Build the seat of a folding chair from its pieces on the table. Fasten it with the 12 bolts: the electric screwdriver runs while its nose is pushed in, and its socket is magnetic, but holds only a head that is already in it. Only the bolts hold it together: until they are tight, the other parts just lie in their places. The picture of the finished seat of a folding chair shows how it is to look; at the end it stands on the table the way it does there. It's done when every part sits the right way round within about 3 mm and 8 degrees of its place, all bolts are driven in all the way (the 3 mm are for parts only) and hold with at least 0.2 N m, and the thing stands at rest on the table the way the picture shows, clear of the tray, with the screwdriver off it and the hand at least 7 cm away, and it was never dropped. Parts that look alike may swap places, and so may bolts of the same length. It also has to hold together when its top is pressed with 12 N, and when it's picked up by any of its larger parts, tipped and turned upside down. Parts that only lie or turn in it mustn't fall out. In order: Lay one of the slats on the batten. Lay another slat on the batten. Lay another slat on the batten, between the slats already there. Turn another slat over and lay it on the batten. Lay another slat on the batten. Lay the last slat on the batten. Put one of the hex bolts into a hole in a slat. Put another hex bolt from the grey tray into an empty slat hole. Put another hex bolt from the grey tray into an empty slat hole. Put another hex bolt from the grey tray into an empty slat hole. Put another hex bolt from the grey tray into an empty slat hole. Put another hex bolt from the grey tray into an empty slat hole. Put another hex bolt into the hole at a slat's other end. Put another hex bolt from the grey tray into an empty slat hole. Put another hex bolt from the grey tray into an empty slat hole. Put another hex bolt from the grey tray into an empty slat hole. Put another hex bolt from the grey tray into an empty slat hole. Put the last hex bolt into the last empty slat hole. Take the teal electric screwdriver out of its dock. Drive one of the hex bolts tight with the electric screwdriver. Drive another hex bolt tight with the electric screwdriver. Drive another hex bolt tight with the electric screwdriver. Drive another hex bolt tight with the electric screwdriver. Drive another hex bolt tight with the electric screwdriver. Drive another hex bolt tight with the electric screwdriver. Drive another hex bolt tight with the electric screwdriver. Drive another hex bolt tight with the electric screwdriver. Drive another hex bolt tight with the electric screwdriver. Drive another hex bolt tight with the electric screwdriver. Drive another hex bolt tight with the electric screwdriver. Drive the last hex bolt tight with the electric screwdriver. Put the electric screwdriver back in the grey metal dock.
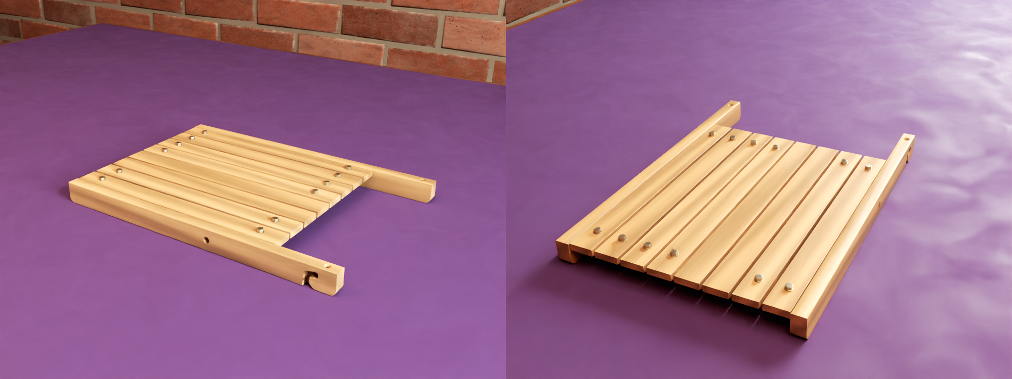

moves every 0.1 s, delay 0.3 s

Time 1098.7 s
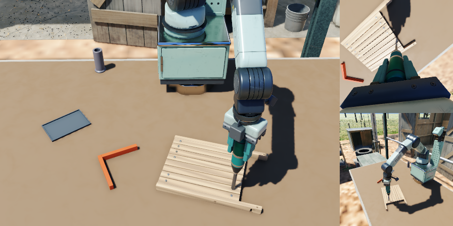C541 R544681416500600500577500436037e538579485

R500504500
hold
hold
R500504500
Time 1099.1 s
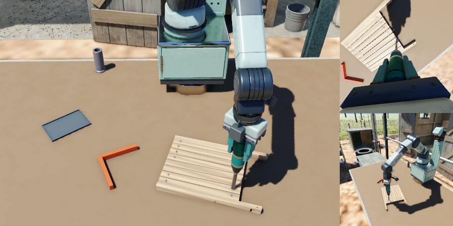C541 R544681416499600500577500436037e538579484

hold
R499504501
hold
hold
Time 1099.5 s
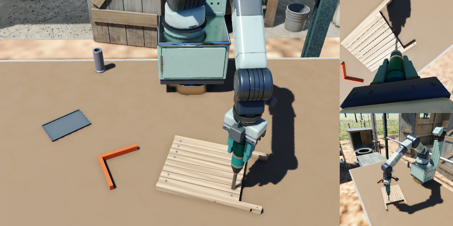C541 R544682416500600500577500436037e538579484

R500504500
hold
hold
R499504501
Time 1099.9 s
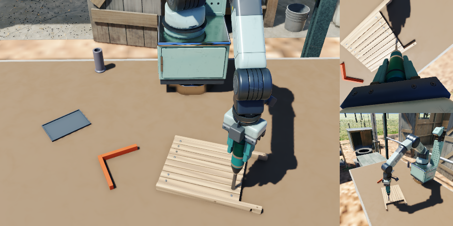C541 R544682416500600500577500436037e538579484

hold
R500504500
R500504500
hold
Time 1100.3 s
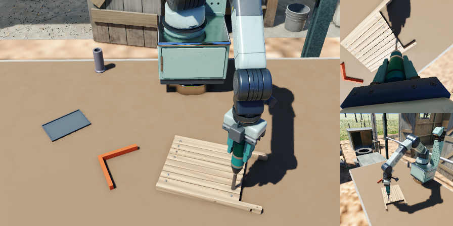C541 R544682416500600500577500436037e538579484

R499504500
hold
hold
R500505501
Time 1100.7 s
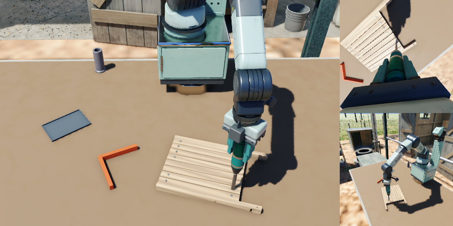C541 R544682416500600500577500436037e538579484

hold
hold
R499505500
hold
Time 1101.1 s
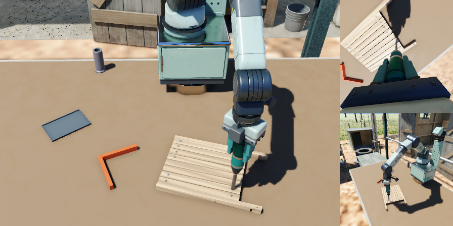C541 R544682416500600500577500436037e538579484

hold
R500505501
hold
R499505500
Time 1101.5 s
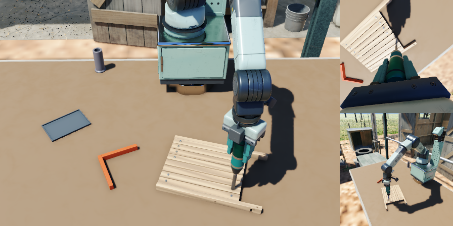C541 R544683416500600500577500436037e538579484

R499506500
hold
hold
hold
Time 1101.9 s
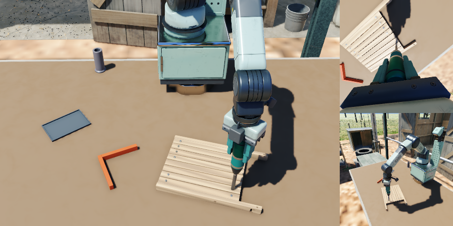C541 R544683416500600500577500436037e538580484

hold
hold
hold
hold
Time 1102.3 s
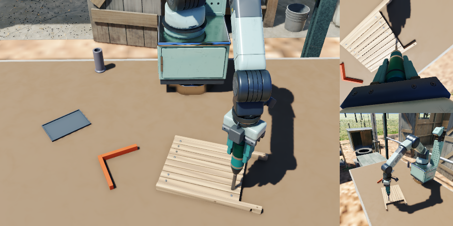C541 R544683416500600500577500436037e537580484

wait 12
R501504501
R502501502498500502500
R505499505496500504500
R509499508493500506500
R513502511491501509500
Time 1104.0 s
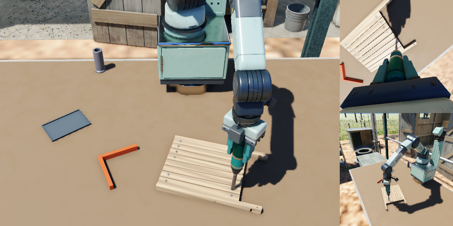C541 R544683416500600500577500436037e538580484

R515504514490501511500
R516505515489500512500
R516506516489499512500
R515507515490499511500
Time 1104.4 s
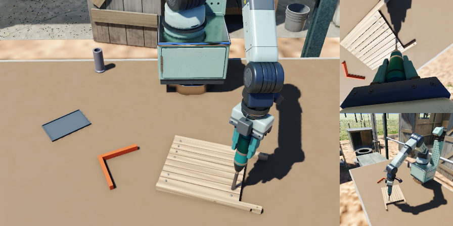C541 R547682420490599491576502435037e546576491

R512508513491500509500
R509506510494500506500
R506502506497500503500
R503498503
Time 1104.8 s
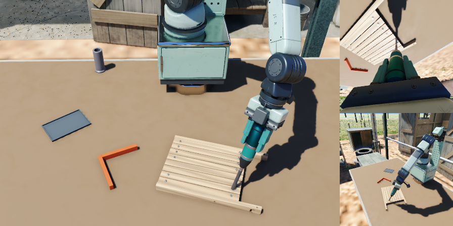C541 R554684426472592473576505435037e565578504

R501495501
R499492499501500499500
R497490498503500497500
R494488498506500494500
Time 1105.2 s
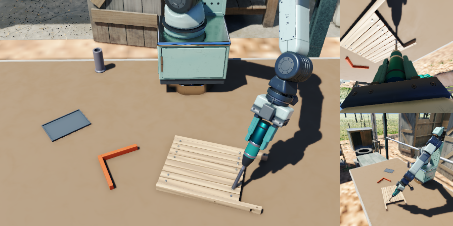C541 R557686429466588467576505435037e573581510

R491486498508500491500
R489485500510500488500
R488487503512500487500
R488491505512500488500
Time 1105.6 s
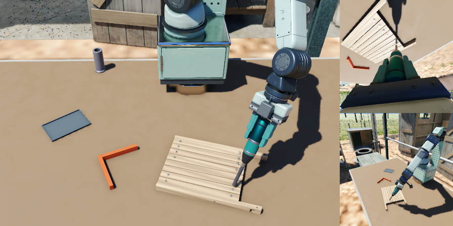C541 R556682429470591472576505435037e566576507

R489497508511500488500
R491500508510500489500
R494500506507500492500
R496500504504500496500
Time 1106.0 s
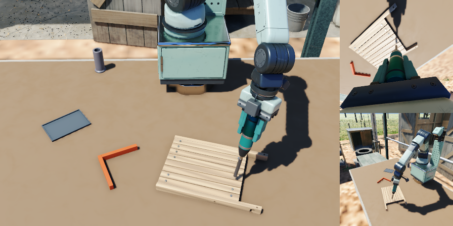C541 R551677430487599488576502436037e549569500

hold
hold
hold
hold
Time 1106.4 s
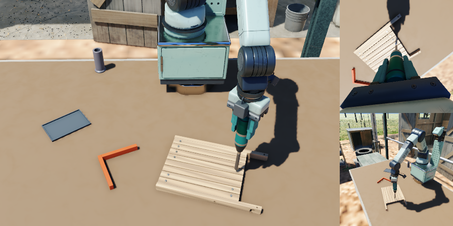C541 R548678432500600499577500436037e540568495

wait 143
R501499500
R501500501
R502501502
R502502502
R501502502
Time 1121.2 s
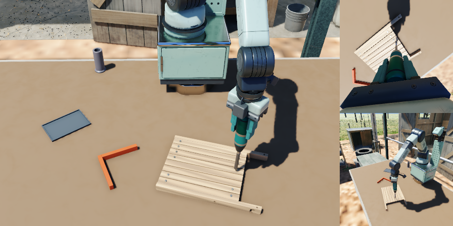C541 R548678432500600500577500436037e540568495

R501502501
R501502500
R500503500
R500503500
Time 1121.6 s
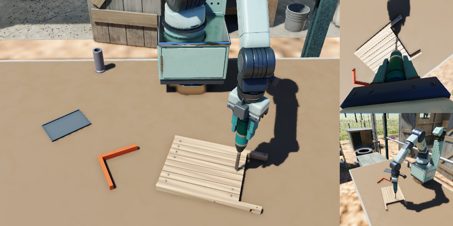C541 R548679433500600500577500436037e540568495

R500503501
R500503501
R500504501
hold
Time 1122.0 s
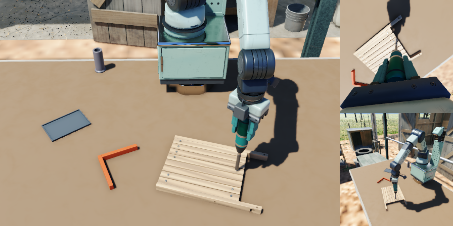C541 R548680433500600500577500436037e541568495

R500504500
R499505500
R499504500
R500504500
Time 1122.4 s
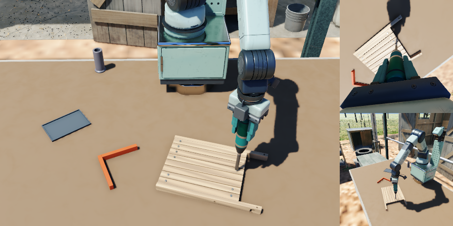C541 R548680433500600500577500436037e541569495

R500505500
hold
hold
hold
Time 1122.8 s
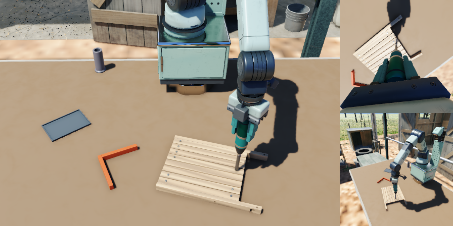C541 R548681433500600500577500436037e541569494

hold
hold
R500504501
hold
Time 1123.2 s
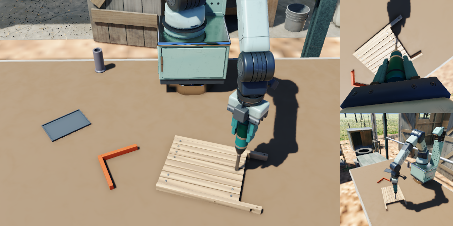C541 R548681433500600500577500436037e541569494

R500504500
hold
hold
R500504501
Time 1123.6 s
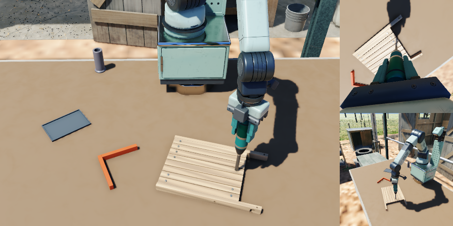C541 R548682433500600500577500436037e541569494

hold
hold
R500504500
hold
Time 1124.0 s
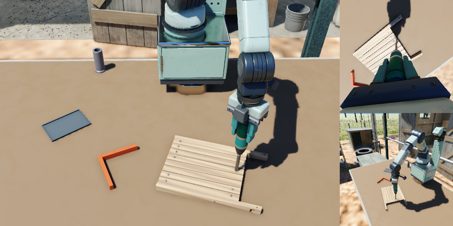C541 R548682433500600500577500436037e541569494

hold
R500504501
hold
R500504500
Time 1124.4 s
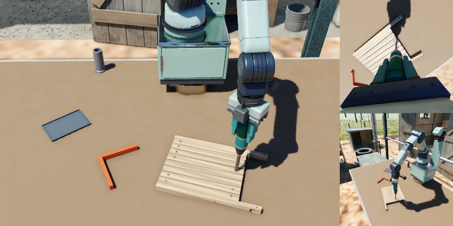C541 R548682433500600500577500436037e541570494

hold
hold
R500504501
hold
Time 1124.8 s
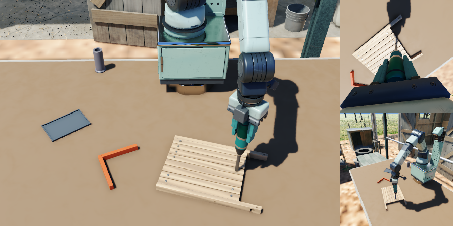C541 R548682433500600500577500436037e541570494

R500504501
R500505500
hold
hold
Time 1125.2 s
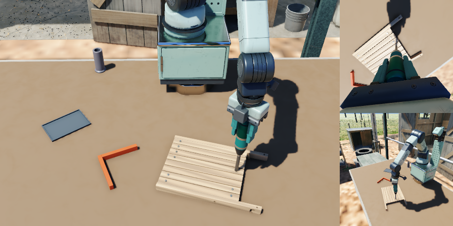C541 R548682433500600500577500436037e541570494

R499505501
hold
R500505501
hold
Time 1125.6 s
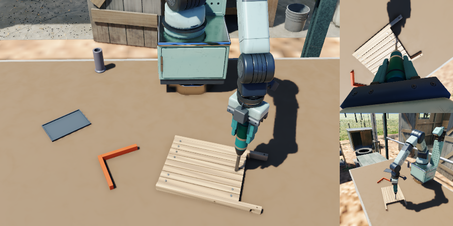C541 R548683433500600500577500436037e541570494

hold
hold
hold
hold
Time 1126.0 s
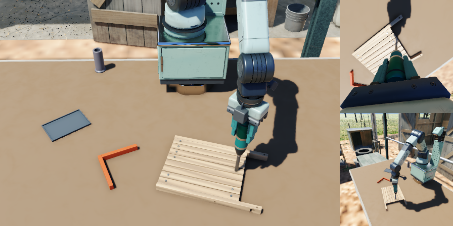C541 R548683433500600500577500436037e541570494

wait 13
R501504501
R502501501499500502500
R506499503498500505500
R511500504497500508500
R516502505497500512500
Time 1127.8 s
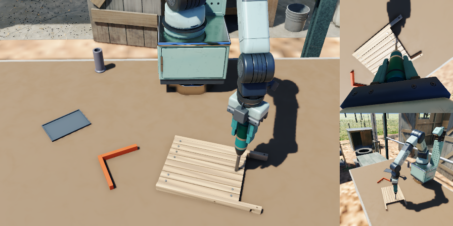C541 R549683433499600500577500436037e541570494

R520504506496500514500
R521505507495500515500
R521506507495500515500
R520507506495500515500
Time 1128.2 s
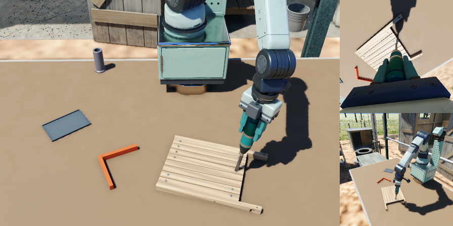C541 R554682435484599495576509436037e551571498

R517507504496500512500
R513505503497500509500
R509502502498500505500
R504498502499500502500
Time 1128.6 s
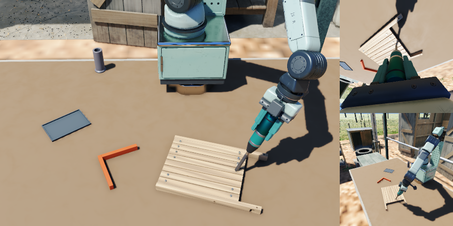C541 R563685438461591488572522434037e569579507

R501494501
R498492500500500498500
R496492499501499496500
R492491499503500493500
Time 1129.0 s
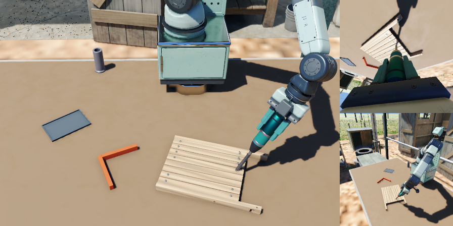C541 R566685439455588486570525433037e575584510

R486488499504500489500
R481486498504500485500
R480489499505500484500
R479492499505500484500
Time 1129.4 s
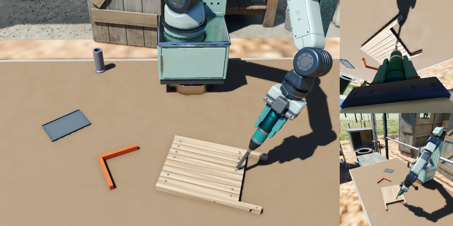C541 R563682439463592488572521434037e571580509

R479494499505500484500
R482496500505500486500
R486498500503500490500
R492499500501500494500
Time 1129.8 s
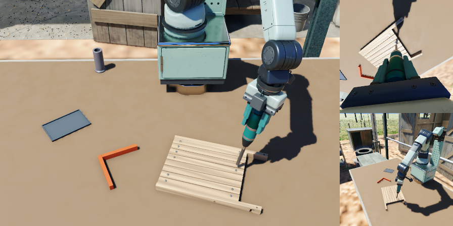C541 R555678438483598494576509435037e554569503

hold
R499499500
hold
hold
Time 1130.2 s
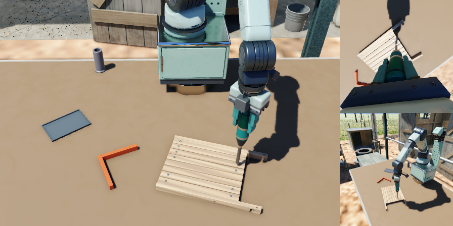C541 R549677438500600499577500436037e541565499

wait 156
R501500501
hold
R502501502
R502502502
R502503502
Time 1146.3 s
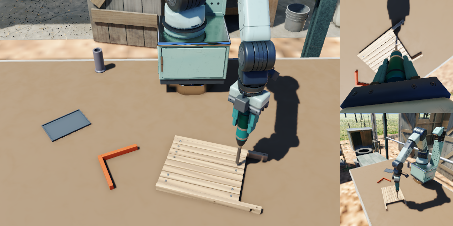C541 R549678438500600499577500436037e541565499

R502503502
R501502501
R500502500
R499503500
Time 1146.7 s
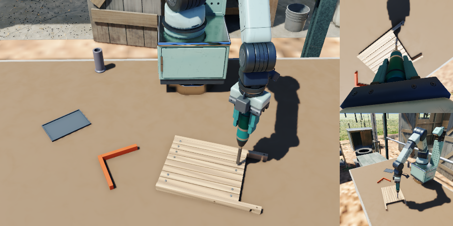C541 R550679439500600499577500436037e542565499

R499504501
R499503501500500500500
R500503500
R500504500
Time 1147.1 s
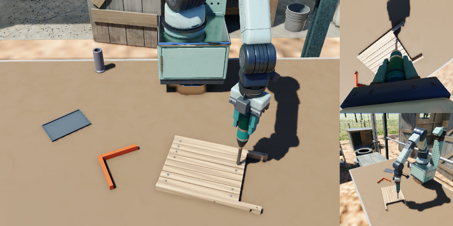C541 R550680439500600500577500436037e542566498

hold
R499503500
R499504500
R500504500
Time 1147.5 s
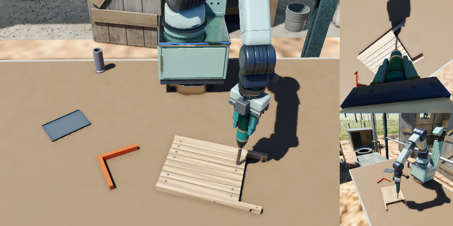C541 R550681439500600500577500436037e542566498

R500504500
R500504500
R500504500
R500504500
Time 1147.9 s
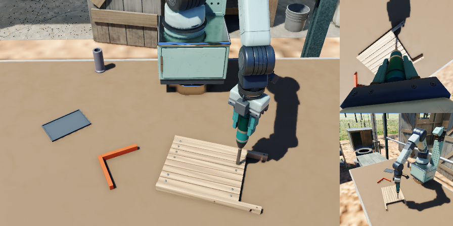C541 R550681439500600500577500436037e542566498

hold
R500504500
hold
hold
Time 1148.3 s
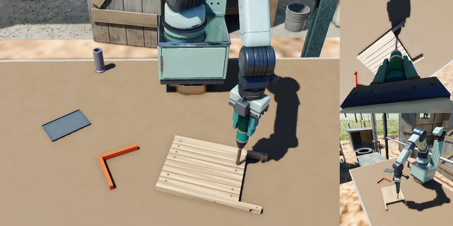C541 R550682439500600500577500436037e542567498

hold
hold
R499504500
hold
